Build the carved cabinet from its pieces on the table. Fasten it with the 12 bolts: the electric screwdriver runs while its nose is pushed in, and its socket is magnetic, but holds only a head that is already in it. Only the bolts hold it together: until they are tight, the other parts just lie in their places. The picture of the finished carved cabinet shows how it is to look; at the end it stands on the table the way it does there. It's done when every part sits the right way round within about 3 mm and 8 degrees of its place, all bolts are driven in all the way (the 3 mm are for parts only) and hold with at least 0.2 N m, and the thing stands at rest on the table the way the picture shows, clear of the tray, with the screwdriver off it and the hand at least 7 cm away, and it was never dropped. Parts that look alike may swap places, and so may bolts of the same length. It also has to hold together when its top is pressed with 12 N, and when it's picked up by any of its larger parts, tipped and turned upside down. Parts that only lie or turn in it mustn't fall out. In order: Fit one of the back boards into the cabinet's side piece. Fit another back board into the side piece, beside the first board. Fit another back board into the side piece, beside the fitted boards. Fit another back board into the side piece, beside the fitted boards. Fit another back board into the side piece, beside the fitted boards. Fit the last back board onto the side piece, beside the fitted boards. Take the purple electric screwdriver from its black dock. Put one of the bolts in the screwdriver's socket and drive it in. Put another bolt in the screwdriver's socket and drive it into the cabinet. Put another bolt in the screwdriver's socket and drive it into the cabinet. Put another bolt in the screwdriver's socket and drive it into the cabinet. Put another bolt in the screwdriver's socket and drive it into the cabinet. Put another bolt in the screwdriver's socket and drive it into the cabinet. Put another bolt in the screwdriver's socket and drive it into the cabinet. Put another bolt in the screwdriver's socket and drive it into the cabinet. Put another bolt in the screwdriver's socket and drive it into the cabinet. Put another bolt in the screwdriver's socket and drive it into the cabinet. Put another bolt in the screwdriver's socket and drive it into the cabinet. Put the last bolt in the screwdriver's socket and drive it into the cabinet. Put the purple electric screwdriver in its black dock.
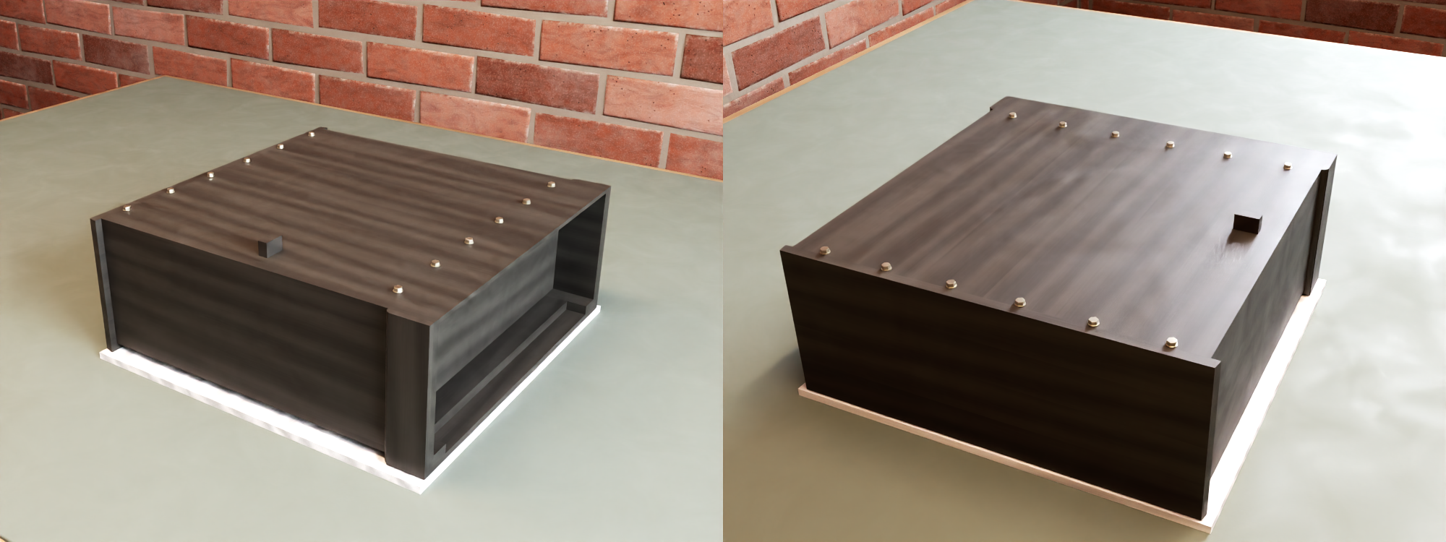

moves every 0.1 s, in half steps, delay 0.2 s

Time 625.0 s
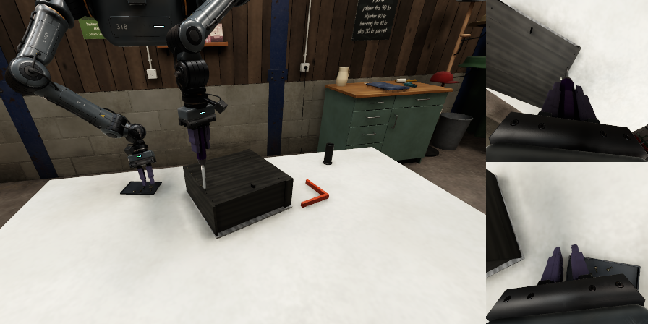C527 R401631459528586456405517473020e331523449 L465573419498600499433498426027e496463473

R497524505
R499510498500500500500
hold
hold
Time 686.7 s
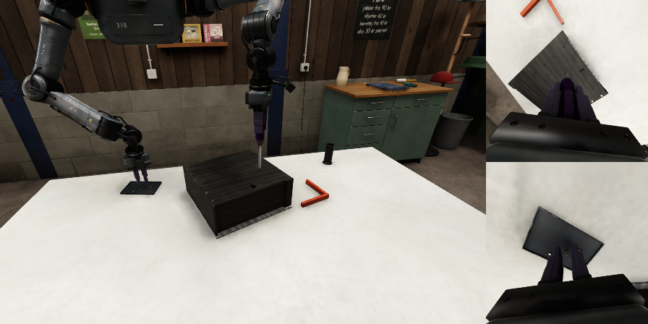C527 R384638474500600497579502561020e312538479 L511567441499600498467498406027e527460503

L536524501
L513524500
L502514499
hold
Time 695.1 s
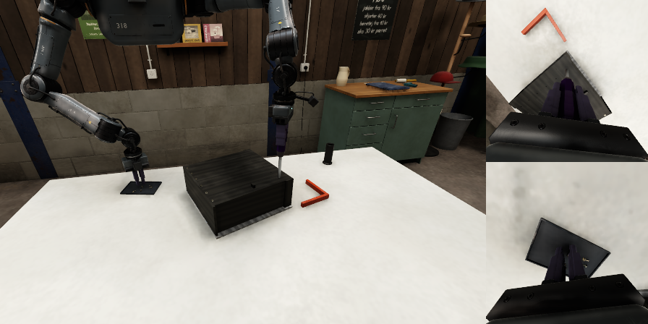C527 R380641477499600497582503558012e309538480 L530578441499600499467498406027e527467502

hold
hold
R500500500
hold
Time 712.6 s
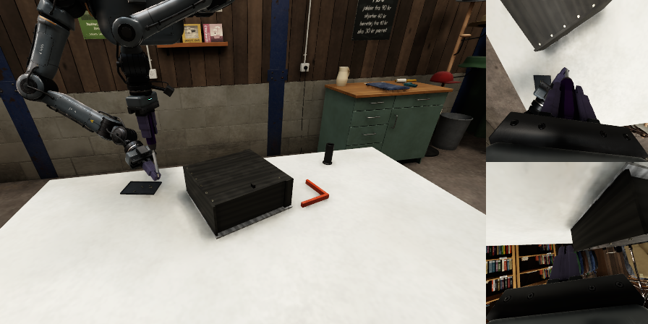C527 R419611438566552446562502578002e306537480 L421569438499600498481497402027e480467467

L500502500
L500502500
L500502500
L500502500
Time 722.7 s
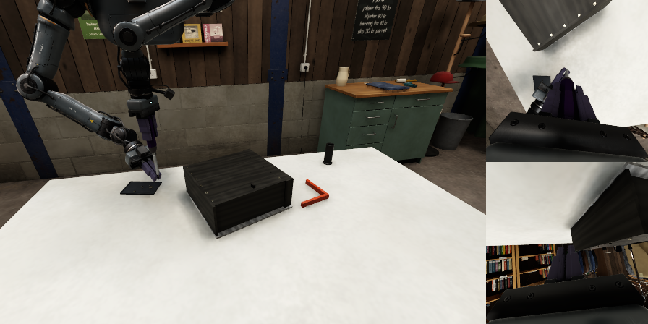C527 R419611438567551446562502578007e306537480 L421571438499600497481497402027e480468467

L500496500
L500486500
L504476499
L515476499
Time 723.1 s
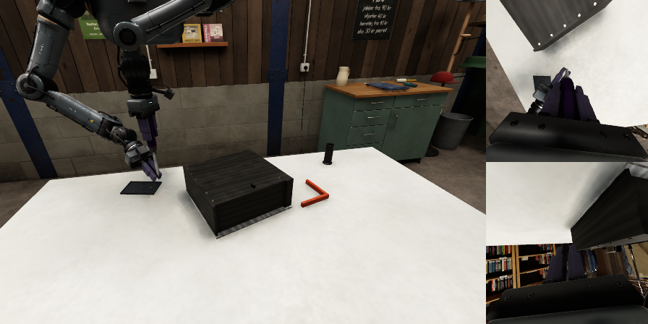C527 R419611438567551446562502578011e306537480 L421571438500600497481497402027e480468467

R499502503 L533484504
R486510515503502503500 L557490509
R470522531509504508509 L579494510
R452534547518508517500 L594498512e572484533
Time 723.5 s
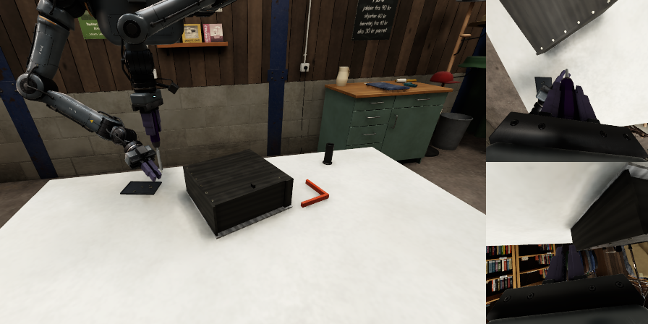C527 R418611438566552446562502578011e306537480 L426566438499600497481497402027e484465468

R438544560528512527500e471492516 L600500512
R431550566533516531500 L603500513e574486546
R424552571536518534500e474504517 L604500517
R428550570534520535500 L605496512e565484552
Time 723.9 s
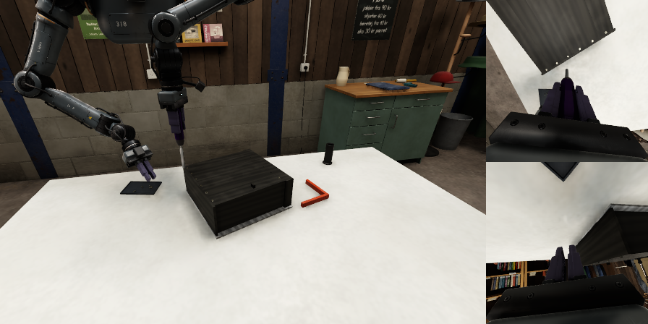C527 R406620449553570451568500574014e301535484 L447567441499600497481497402027e500463475

R430554569532520534500e491514524 L604502517
R442550561525516526500 L603496513e556488555
R453548545514510518500e500514521 L604502515
R474540525508504510500 L602498509e543488553
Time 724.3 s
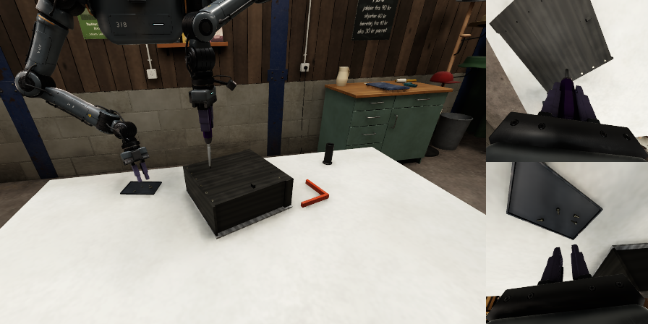C527 R390632465526590466578501563020e298535489 L470567445499600497481497402027e515460488

R490532509 L604502515
R500514500 L604496510
L604504515
L600502512
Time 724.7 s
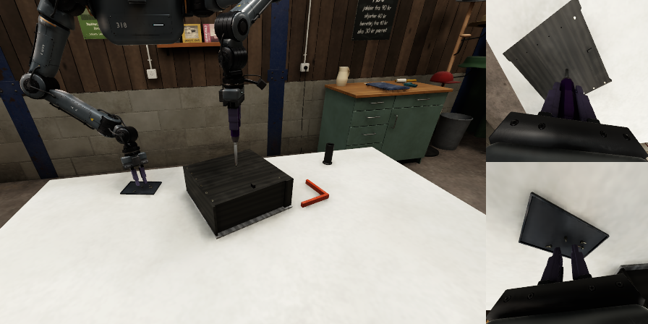C527 R385639470520593469579503561020e299537492 L494567448499600497481497402027e526459501

L598504510e522514543
L585510510
L568518509
L537524505
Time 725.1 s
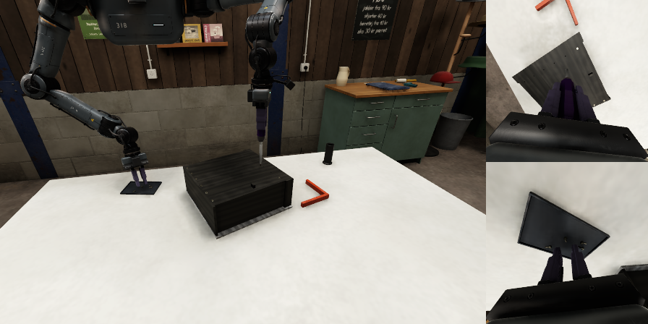C527 R385639470520593470579503561020e299537492 L516568451499600497481497402027e532460512

L513524500
L500514500
L500502500
hold
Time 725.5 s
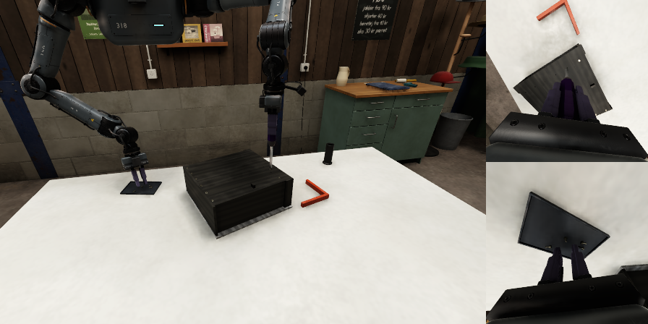C527 R385639470520593470579503561020e299537492 L523573452499600498481497402027e533463514

hold
hold
hold
hold
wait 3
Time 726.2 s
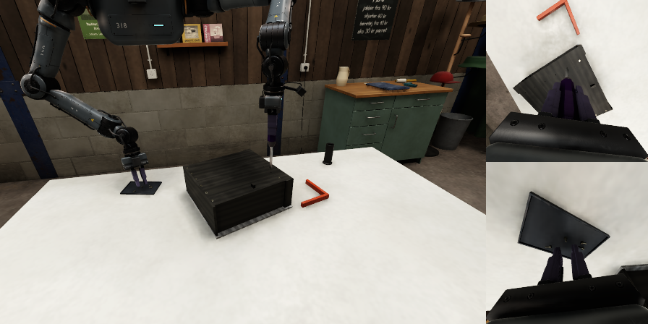C527 R385639470520593470579503561020e299537492 L523573452499600497481497402027e533463514

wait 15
R500502500500502500491
R500504500500504500500 L502500499
R502504499500504500500 L504502499
R502506499500504500500 L504504499
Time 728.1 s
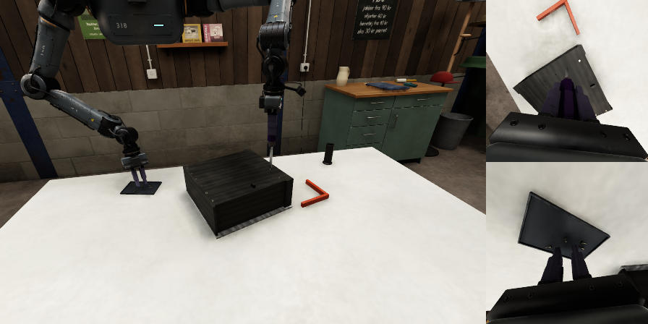C527 R385639470520593469580503561020e299537492 L523573452499600497481497402027e533463514

R500508500500504500500 L504504499
R500508500500504500500 L502504499
R502508499 L500504500
R502508499500502500500 L500502500
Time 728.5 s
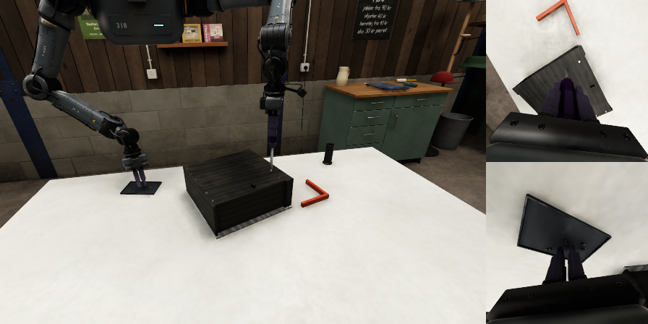C527 R385641470518593469582503558011e300538493 L523574452499600497481497402027e533464513

R499508498 L500502500
R499506498 L500502500
R500504500 L500502500
R500504500 L502502499
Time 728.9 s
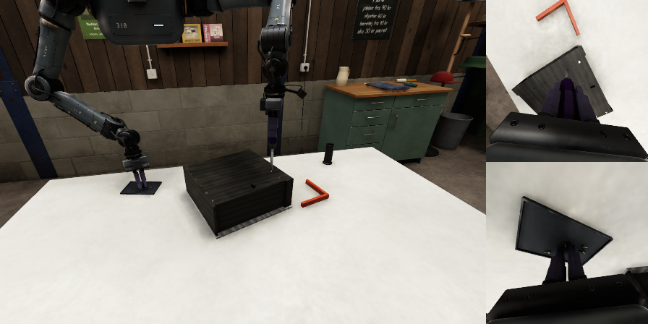C527 R385643470518593469583503556011e302539493 L523575452499600497481497402027e533465513

R500504500 L502502499
hold
hold
R500502500500500500489
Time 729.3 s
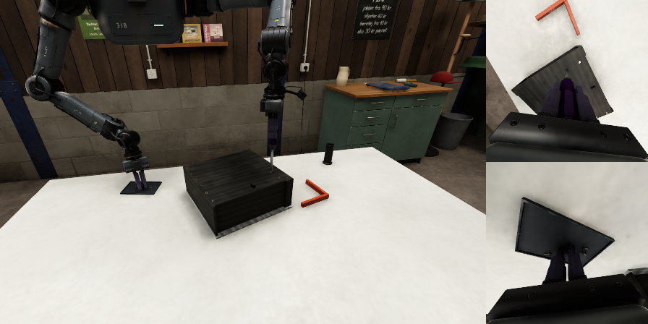C527 R385644470518593469583503556011e302539493 L523576452499600497481497402027e533465513

hold
hold
hold
hold
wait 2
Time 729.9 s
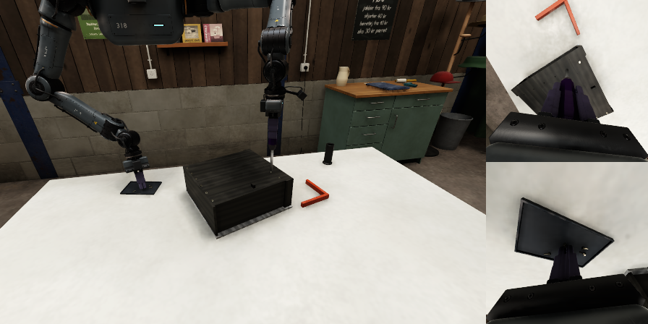C527 R385644470518593469583503556002e302539493 L523576452499600497481497402027e533465513

hold
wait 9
R499498498
R503482495 L500502500
R508464493501502497500 L500504500
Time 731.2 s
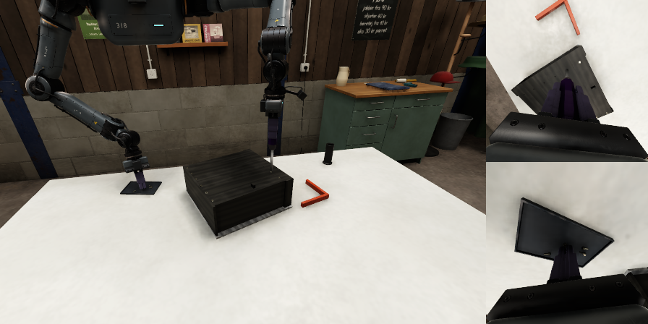C527 R385644470518593469583503556002e302539493 L523576452499600497481497402027e533465513

R514462485508510491500 L500506500
R520470479512518486500 L502508499
R520478479517522482500 L500510500
R519482481519522479500e495502510 L500510500
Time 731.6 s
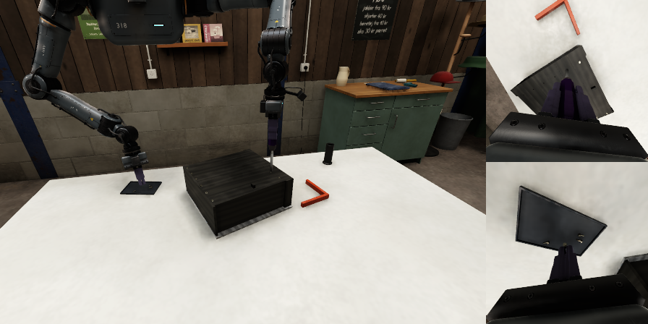C527 R387637468520593470585499553002e299538494 L523577452499600497481497402027e533465513

R518484484519524481500 L500510500
R518484484522524482500
R518484486524524482500
R515486482522524482500
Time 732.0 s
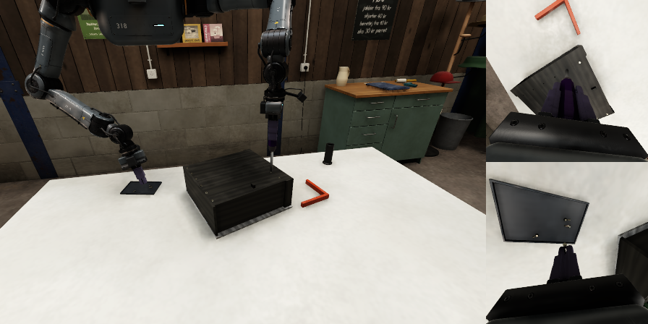C527 R391633464528593479591481536002e299538496 L523578451499600498481498402027e532466512

R516486484522524484500
R518486484525522486500 L501508502
R519486481525522486500
R517486482525522486500
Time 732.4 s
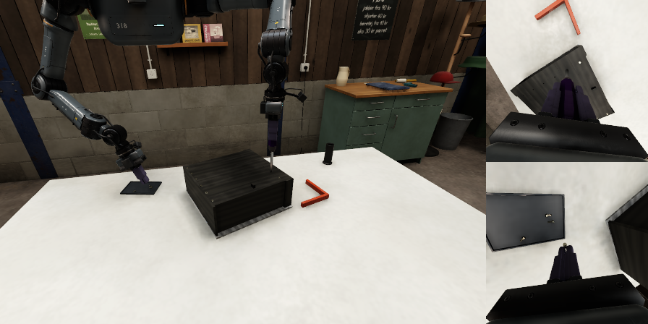C527 R396630461539592490592462511002e301540499 L523578451499600498481498402027e532466512

R516486484527522487500
R516486484528522489500
R520486483526522489500e525506481
R518486484528520489500
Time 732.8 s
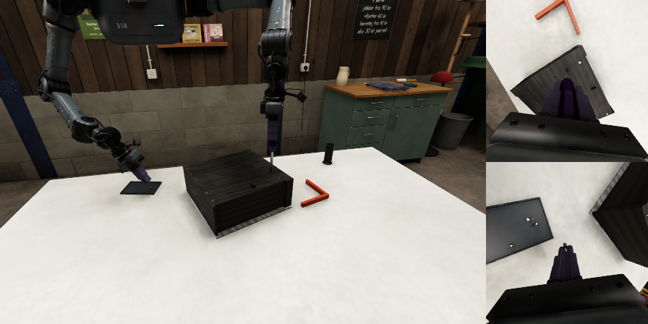C527 R400626457547588501587453486002e307542498 L523578451499600498481498402027e532466512

R518486484529520491500
R517486482529520491500
R517486482529520493500 L501508502
R515486482532518494500
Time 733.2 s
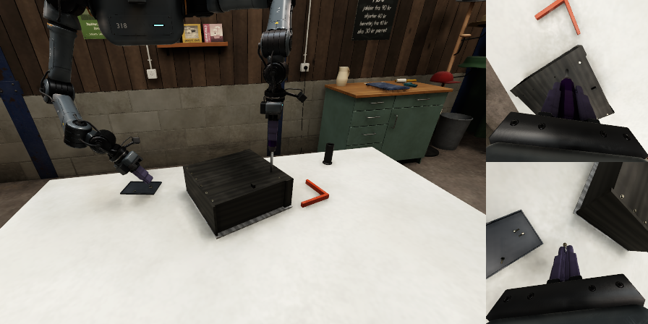C527 R404624454554584510581452465002e313544494 L523578451499600498481498402027e532466512

R517486482532518494500 L500508500
R517486482532518494500
R516486484532516494500
R515486482530516496500 L501508502
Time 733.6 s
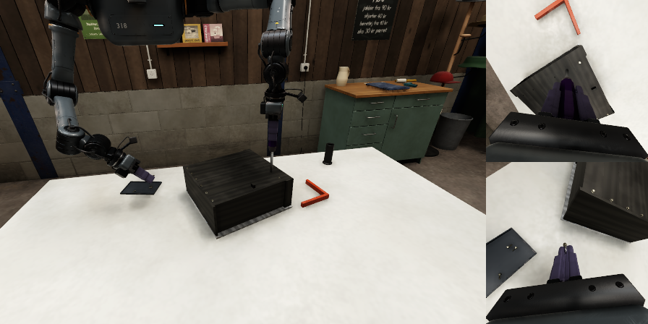C527 R409620450561576522570461440002e320544488 L523578451499600498481498402027e532466512

R517486482531516498500
R517486482532514496500
R515486482533514498500 L500508500
R515484482534514500500
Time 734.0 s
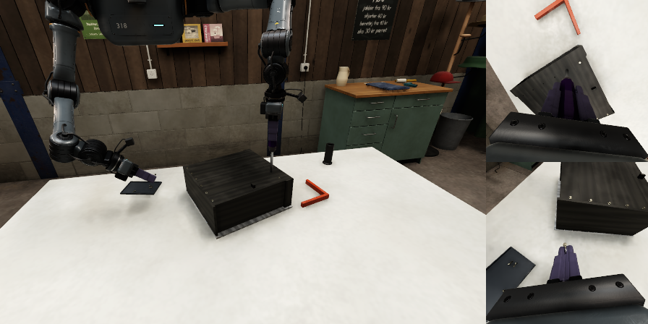C527 R413616446567567532560476424002e327543481 L523578451499600498481498402027e532466512

R517484482531512498500
R518484477525508498500
R518486477517506501500
R515486481511504501500 L501508502
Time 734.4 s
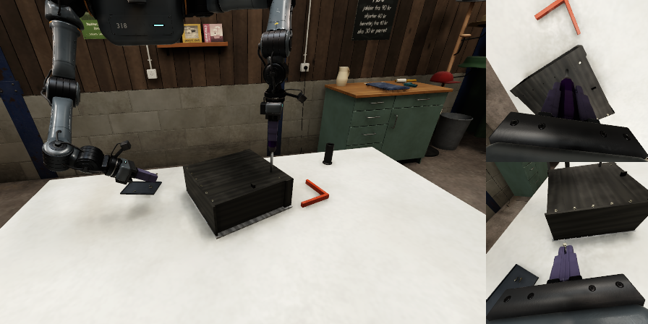C527 R417612442571557540552495415002e336539471 L523578451499600498481498402027e532466512

R507492489
hold
hold
hold
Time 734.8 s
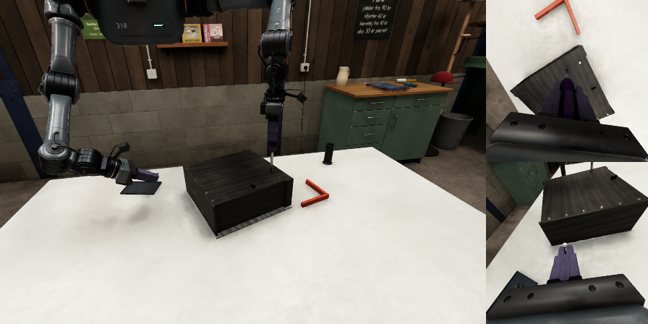C527 R420610439572555542550501413002e341535464 L523578451499600498481498402027e532466512

hold
hold
hold
hold
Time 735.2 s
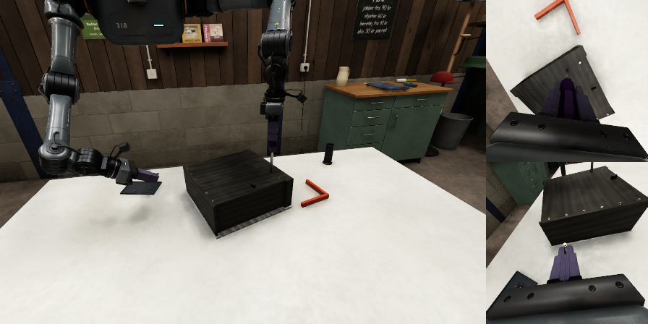C527 R420610439572555542550501413002e341535464 L523578451499600498481498402027e532466512

hold
L501508502
hold
L500508500
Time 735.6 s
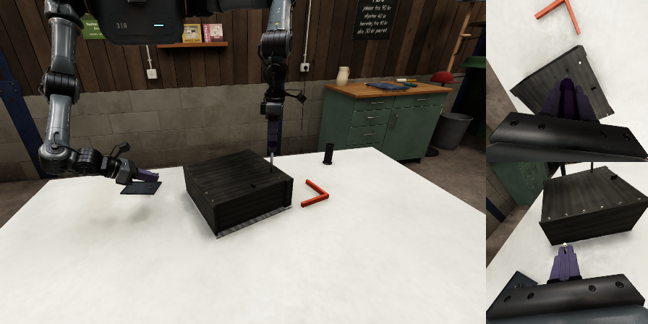C527 R420610439572555542550501413002e341535464 L523578451499600498482498402027e532466512

L500508500499500498500
hold
hold
R500500500
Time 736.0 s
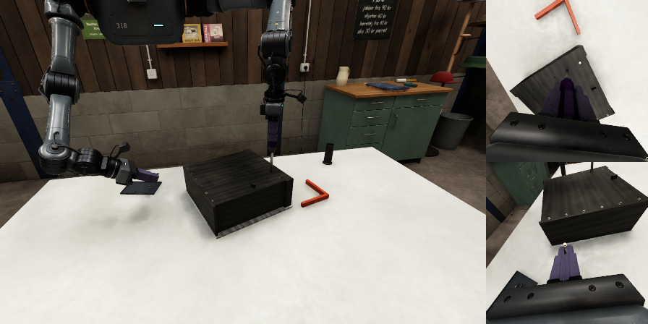C527 R420610439572555542550501413002e341535464 L523578451499600498481498402027e532467512

L501504502
L501500502
L501498502
L501494502
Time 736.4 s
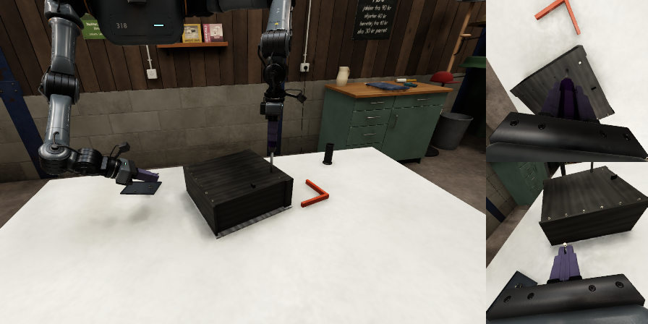C527 R420610439572555542550501413002e341535464 L523578451499600498481498402027e532466512

L503488501
L502482499
L502478499
L500476500
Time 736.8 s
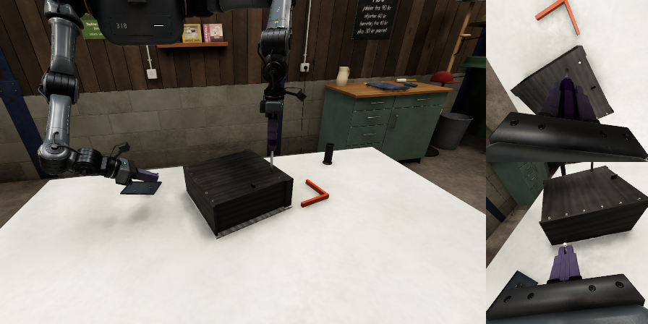C527 R419610439572555542550501413002e341535464 L524576452500600497481497402027e533466513

L500478500e501484502
Re501498497 L500480500
L499482498
L501486502
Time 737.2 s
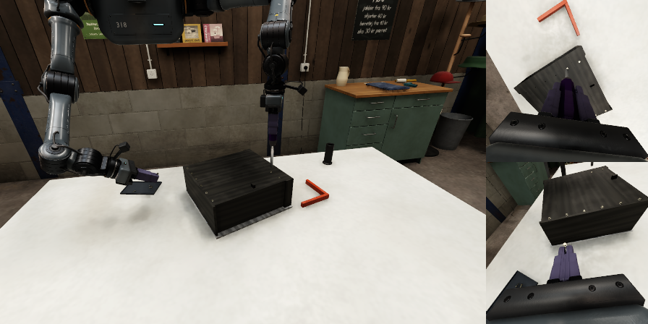C527 R420610439572555542550501413002e342534463 L523572452500600498481498402027e533463514

L499490498
L499494498
hold
hold
